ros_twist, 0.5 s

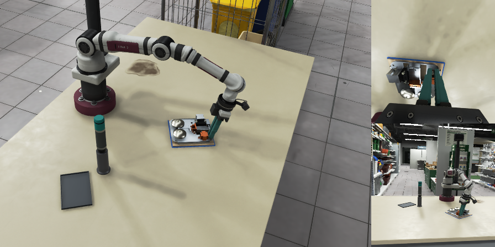R 516 -7 795, -22 -12 -97, 48 -87 0, 6. Camera 786 -1160 1820, -24 73 -64, 93 36 7

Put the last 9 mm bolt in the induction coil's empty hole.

twist: {linear: {x: -0.001, y: 0.000, z: -0.004}, angular: {x: 0.00, y: 0.00, z: 0.00}}
gripper: {position: 0.000}
